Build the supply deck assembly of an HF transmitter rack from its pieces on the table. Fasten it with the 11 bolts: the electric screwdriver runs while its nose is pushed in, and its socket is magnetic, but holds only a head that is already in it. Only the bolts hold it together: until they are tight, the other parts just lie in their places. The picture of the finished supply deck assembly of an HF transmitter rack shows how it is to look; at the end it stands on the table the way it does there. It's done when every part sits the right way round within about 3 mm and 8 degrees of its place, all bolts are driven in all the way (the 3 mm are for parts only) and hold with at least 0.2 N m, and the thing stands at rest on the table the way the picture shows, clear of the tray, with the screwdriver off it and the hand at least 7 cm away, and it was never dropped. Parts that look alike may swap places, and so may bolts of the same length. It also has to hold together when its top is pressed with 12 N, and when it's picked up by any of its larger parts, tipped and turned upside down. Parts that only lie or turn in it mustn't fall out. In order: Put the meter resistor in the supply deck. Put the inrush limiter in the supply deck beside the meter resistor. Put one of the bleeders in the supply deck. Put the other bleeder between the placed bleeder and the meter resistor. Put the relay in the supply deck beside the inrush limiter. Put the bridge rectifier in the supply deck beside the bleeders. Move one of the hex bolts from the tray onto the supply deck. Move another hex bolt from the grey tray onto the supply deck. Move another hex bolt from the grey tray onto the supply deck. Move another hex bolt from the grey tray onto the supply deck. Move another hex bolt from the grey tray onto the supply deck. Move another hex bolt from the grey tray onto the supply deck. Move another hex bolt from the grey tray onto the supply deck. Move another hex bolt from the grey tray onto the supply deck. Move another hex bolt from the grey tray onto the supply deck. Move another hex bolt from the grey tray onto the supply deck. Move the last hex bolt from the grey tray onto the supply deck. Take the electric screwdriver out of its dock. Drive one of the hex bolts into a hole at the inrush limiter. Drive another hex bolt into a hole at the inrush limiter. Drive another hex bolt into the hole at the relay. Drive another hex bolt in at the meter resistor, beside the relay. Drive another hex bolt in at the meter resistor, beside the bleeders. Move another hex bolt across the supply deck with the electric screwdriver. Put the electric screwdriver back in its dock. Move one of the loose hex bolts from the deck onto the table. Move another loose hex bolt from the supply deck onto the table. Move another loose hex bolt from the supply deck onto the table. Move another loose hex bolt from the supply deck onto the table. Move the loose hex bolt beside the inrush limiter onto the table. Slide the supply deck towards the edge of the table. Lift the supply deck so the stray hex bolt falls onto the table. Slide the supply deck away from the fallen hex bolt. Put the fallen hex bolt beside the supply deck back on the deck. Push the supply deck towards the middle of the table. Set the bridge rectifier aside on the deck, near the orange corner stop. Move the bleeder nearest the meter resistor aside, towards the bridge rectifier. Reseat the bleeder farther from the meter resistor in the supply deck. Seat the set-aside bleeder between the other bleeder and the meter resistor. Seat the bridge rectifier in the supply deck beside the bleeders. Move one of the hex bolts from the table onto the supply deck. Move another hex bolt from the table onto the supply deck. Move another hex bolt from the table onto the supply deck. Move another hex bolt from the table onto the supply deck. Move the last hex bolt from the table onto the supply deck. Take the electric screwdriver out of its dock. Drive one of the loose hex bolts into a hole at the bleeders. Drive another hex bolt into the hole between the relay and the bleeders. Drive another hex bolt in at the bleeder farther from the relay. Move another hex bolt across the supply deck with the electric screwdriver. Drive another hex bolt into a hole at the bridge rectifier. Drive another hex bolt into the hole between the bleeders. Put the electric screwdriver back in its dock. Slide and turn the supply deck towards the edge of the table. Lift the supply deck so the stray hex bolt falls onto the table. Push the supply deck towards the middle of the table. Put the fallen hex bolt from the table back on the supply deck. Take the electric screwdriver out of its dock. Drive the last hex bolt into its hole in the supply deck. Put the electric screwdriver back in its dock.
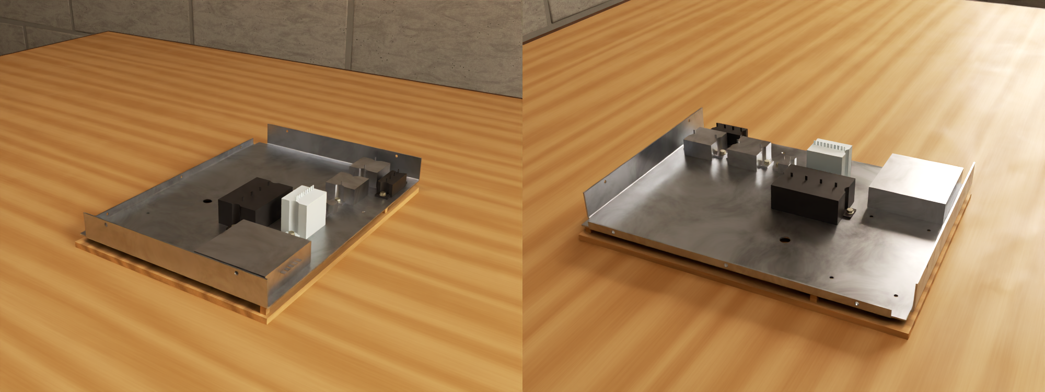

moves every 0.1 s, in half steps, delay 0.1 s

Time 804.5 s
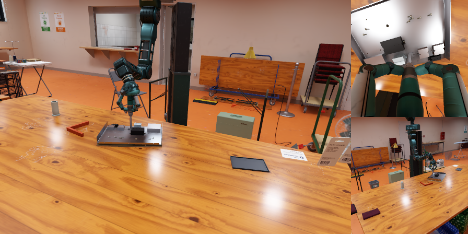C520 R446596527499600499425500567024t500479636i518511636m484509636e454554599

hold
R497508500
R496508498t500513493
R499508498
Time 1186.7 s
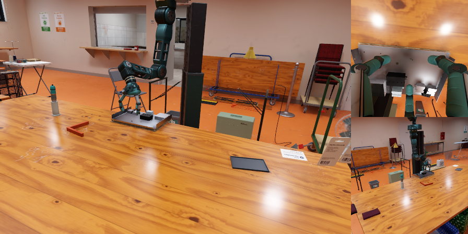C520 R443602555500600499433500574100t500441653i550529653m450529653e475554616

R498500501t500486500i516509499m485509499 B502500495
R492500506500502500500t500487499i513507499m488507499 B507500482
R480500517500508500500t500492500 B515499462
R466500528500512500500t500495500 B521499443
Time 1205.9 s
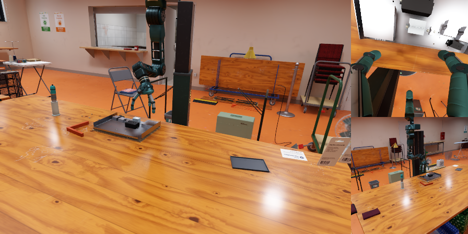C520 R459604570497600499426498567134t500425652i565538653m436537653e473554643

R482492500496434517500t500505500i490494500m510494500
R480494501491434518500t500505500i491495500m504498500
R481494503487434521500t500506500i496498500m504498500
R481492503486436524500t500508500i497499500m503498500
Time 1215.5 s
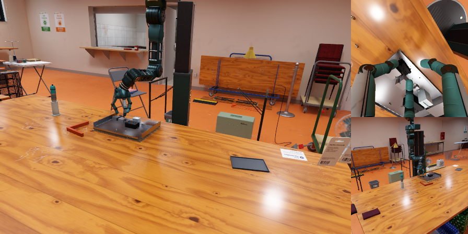C520 R425613571500600500600500492057t500463652i532518652m468518652e468555630

R502512499500504500500
R500518497500506500500
R499518498
R499516498500504500500
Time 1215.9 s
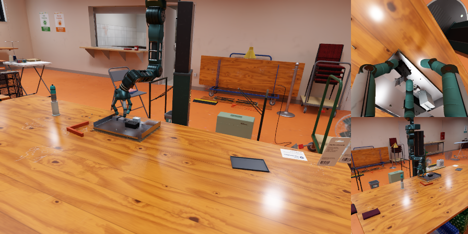C520 R425615571500600500599500489057t500463653i532518652m468518652e468555630

R499512498
R500508500t500503500i498499500m502499500
R500504500500498500500t500503499i497498499
Rt500506498i493496498m507496498
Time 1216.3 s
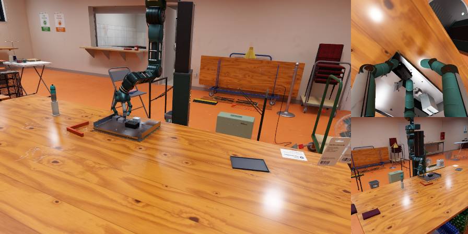C520 R425618570500600500599500487056t500464653i532518652m468518652e467555629

R502500499500498500500t500509498i489494497m511494497
R502500499500498500500t500505499i494496499m507496498
R500500500500496500500t500507499i492496498m508496498
hold
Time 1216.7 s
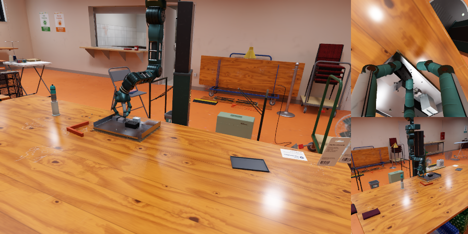C520 R425618570500600500599500489040t500470651i522513650m476514650e467555629

R498500501500498500500
R500500500500498500500
R500500500500498500500
R500500500500496500500
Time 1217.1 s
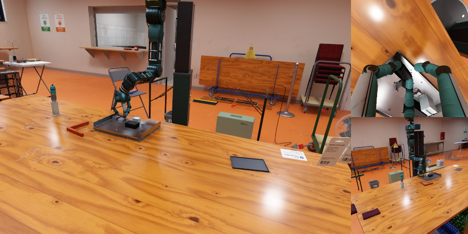C520 R425618570500600500600500491035t500470652i518510649m476514650e468555629

hold
hold
hold
hold
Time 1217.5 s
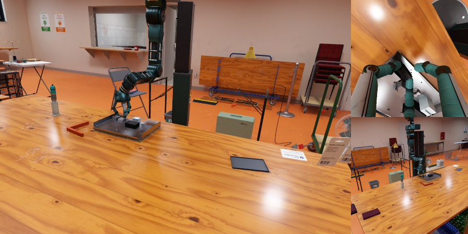C520 R425618570500600500600500492035t500470652i518510649m477513650e468555630

hold
hold
hold
hold
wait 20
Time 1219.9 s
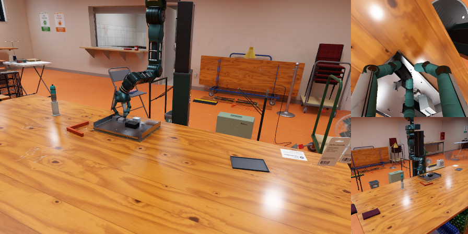C520 R425618570500600500600500492035t500470652i518510649m477513650e468555630

hold
hold
hold
hold
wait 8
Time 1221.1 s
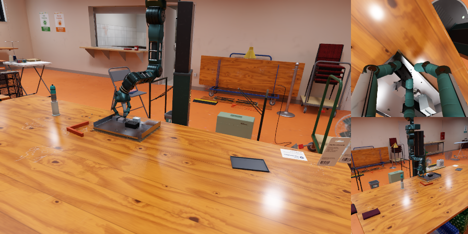C520 R425618570500600500600500492035t500470652i518510649m477513650e468555630

hold
hold
hold
hold
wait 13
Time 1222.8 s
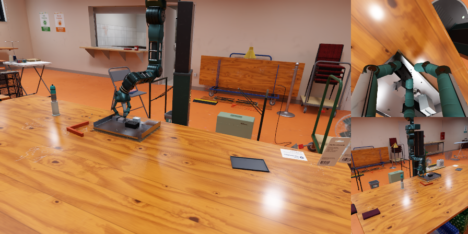C520 R425618570500600500600500492035t500470652i518510649m477513650e468555630

hold
hold
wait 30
R500498500
hold
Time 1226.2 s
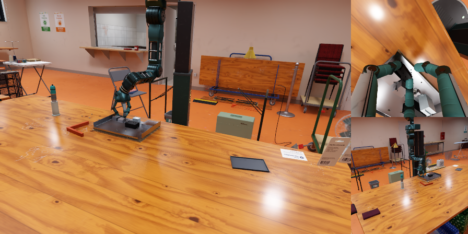C520 R425618570500600500600500492035t500470652i518510649m477513650e468555630

hold
hold
R500500500500498500500
hold
hold
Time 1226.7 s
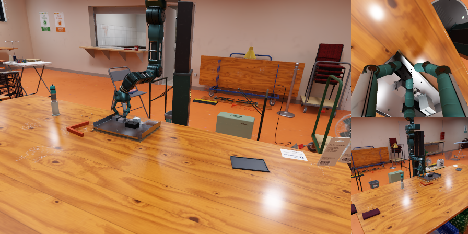C520 R425618570500600500600500493035t500470652i518510649m477513650e468555630

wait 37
R502502499500502500500
hold
Rt500504499i503502502m503498500
Rt500499500i508505503m498501501
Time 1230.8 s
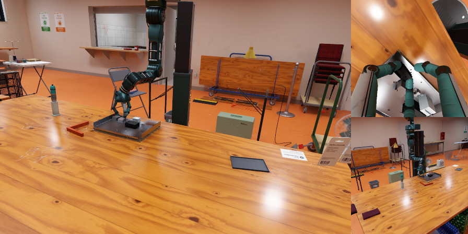C520 R425618570500600500600500492035t500470652i518510649m477513650e468555630

Rt500497501i510506504m495503502
R500498500500502500500t500497500m495503501
R498498501500504500500t500498500i504502501
R498496501500506500500t500502500i498499500m501499500
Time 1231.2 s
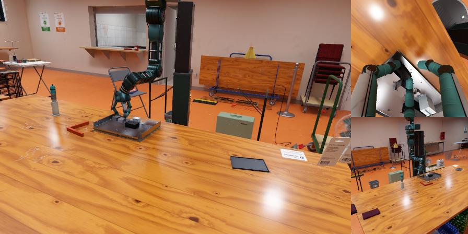C520 R425618570500600500600500492047t500468653i527516653m473516652e468555630

R498498501500502500500t500506499i493496498m507496499
R500498500t500508498i490494497m509495497
R501500502500498500500t500509497i489494496m511494496
R501500502500498500500
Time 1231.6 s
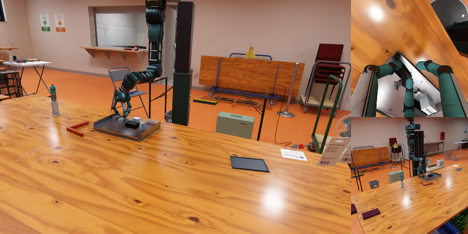C520 R425617570500600500600500490037t500472652i522513651m476514652e468555629

R500500500500498500500
R500500500500498500500t500507498i497498499m509495497
R500500500500496500500
R498500501
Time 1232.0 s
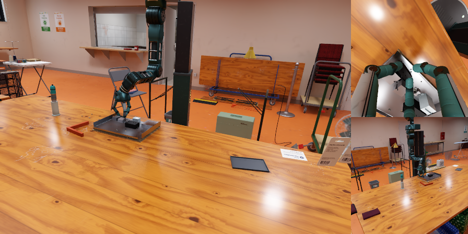C520 R425617570500600500600500491030t500473651i514508648m478513651e468555630

Rt500508498m509494497
hold
Ri499499500m510494497
Rm511493496
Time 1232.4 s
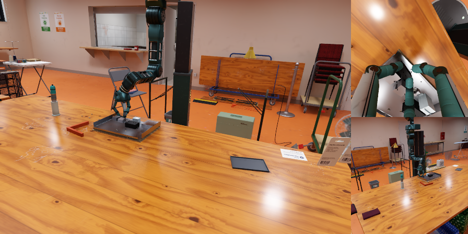C520 R425617570500600500600500493028t500474652i513508648m477513652e468555630

Rt500508498
Ri499499500
hold
Rt500508497
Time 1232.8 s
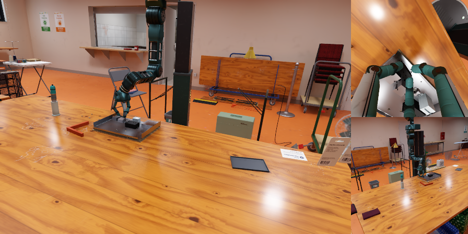C520 R425617570500600500600500493027t500475652i512507648m477513652e468555630

hold
hold
hold
hold
hold
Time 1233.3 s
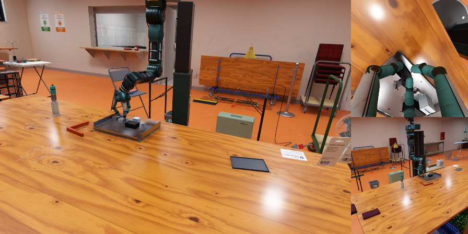C520 R425617570500600500600500493027t500475652i511507648m477513652e468555630

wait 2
Rm512494496
hold
Rm512494495
Rm512494495
Rm512494495
Rm512494495
Rm512494495
Rm512494495
Rm512494495
Rm512494495
Rm512494495
Rm512494495
Rm512495495
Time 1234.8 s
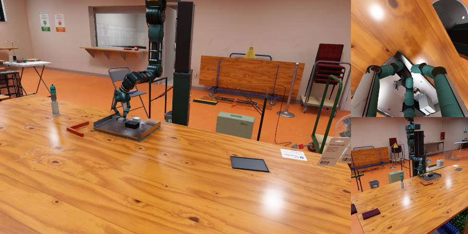C520 R425617570500600500600500493027t500475652i511507648m477513652e468555630

Rm513495495
Rm513495495
Rm513495495
Rm513495495
Rm513495495
Rm513495495
Rm513495495
Rm513495495
Rm513495495
Rm513495495
Rm513495495
Rm513495495
R500500500m513495495
R501498502m513495495
R503494500m513495495
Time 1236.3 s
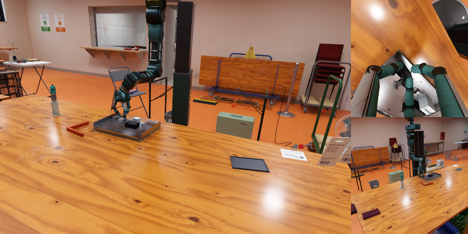C520 R425617570500600500600500493026t500475652i511507648m477513652e468555630

R503490500m513495495
R500490500m513496495
R500492500m513496495
R500494500m513496495
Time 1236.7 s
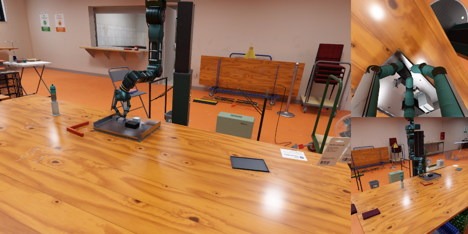C520 R425616570500600500600500493026t500475652i511507648m477513652e468555630

R500496500m513496495
R498498501m513496495
Rm513496495
Rm513496495
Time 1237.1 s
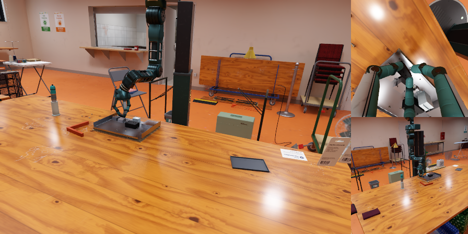C520 R425615570500600500600500493026t500475652i511507648m477513652e468555630

Rm513496495
Rm513496495
Rm513496495
Rm513496495
R500496500m513496495
R500490497m513496495
R502482496m513496495
R502474496m513496495
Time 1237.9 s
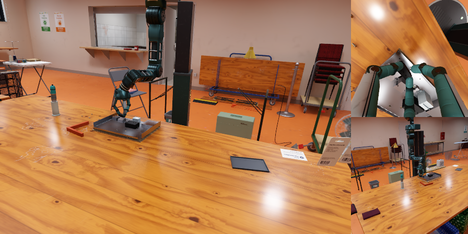C520 R425614570500600500600500493026t500475652i511507648m477513652e468555630

R498468488500498500500m513496495
R493464472500494500500m513496495
R483470449500492500500m513496495
R476482427502488499500m513496495
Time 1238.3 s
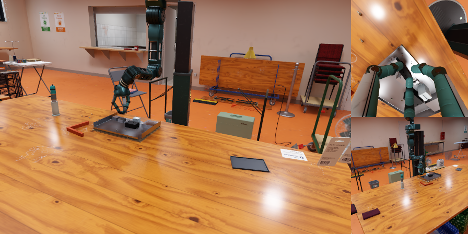C520 R425608567500600500600500495026t500475652i511507648m477513652e467555628

R468492412502486499500m513496495
R465494404500484500500m513497495
R469496409498484501500m513497495
R474496422498486501500m513497495
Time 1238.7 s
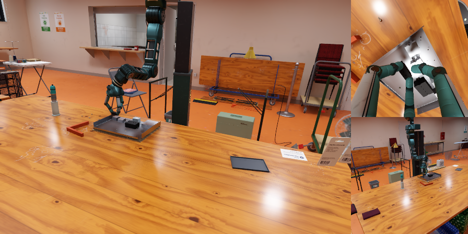C520 R419605550500600501600500504026t500475652i511507648m477513652e461553612

R480498441498490501500m513497496
R484500462498494501500m513497496
R489500481m513497495
Rm513497495
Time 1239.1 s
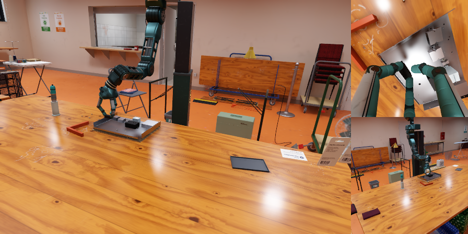C520 R414605537500600501599500512026t500475652i511507648m477513652e456549600

R500500500m513497495
Rm513497495
Rm513497495
Rm513497495
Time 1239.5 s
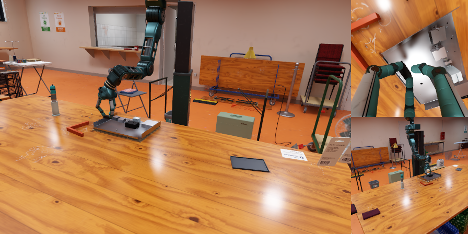C520 R413605536499600500599500513026t500475652i511507648m477513652e456548600

Rm513497496
Rm513497496
Rm513497496
R500502500m514497495
R500506500m514497495
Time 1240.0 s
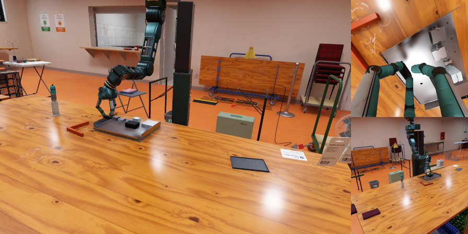C520 R413605536499600500599501512026t500475652i511507648m477513652e456548600

R500514500m514497495
R500524500m514497495
R500534500m514497495
R498538501m514497495
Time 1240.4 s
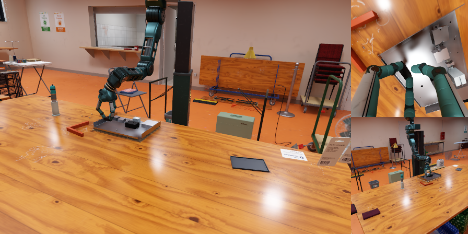C520 R413609536499600500599500512026t500475652i511507648m477513652e456548600

R498536501m514497495
R499530498m514497495
R500522497m514497495
R500514500m514497495
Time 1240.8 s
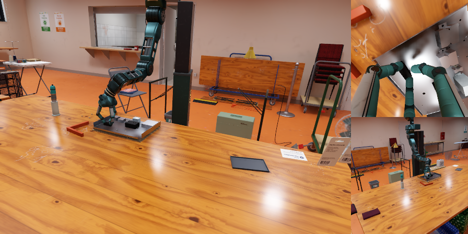C520 R413616536500600500599500512026t500475652i511507648m477513652e455548599

R501508502m514497495
R501504502m514497495
Rm514497495
R500502500m514497495
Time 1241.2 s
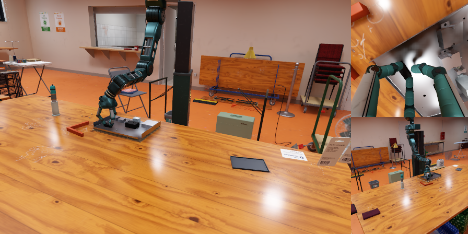C520 R413617536499600500599501512026t500475652i511507648m477513652e455548599

Rm514498495
Rm514498495
R501502502t499507497m514498495
Rt499507497m514498495
Rm514498495
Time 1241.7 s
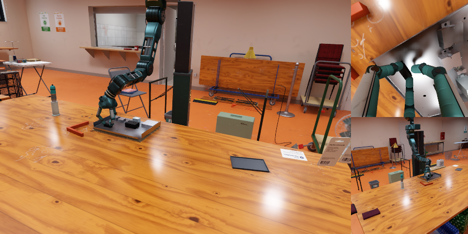C520 R413618536499600500599501513026t500475652i511507648m478513652e455548598

Rt500505499m508499498
Rt500501500m501500500
Rt500499500i501501500m499501500
R501500502t500498500i502501500m499501500
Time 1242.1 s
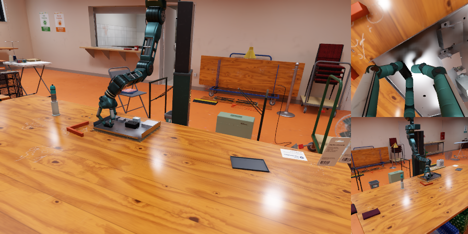C520 R413618536499600500599501513027t500474652i511507648m477513652e455548599

Rt500501500i501500500m501500500
R498498501t500500499i501501500m500500499
R498498501t500496500i504502501m496502500
R500496503t500495500
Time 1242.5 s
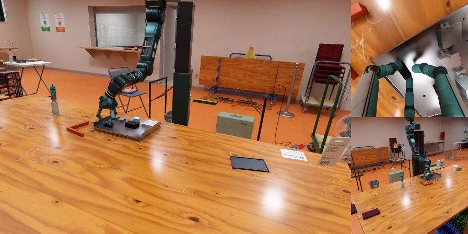C520 R413617536499600500599501513030t500472652i513507648m476514652e455548599

R501496502i504502501
R500494500t500499500i508504502m499500500
R500488500t500501500i509505503
R500478500t500501500i508505502
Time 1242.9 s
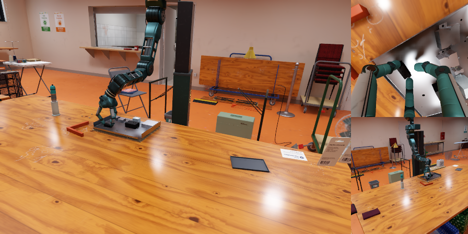C520 R413616537499600500599501513041t500468652i520511650m473516652e456548599

R499470498i505503502
R499462498i503502501
R497462497
R499470498
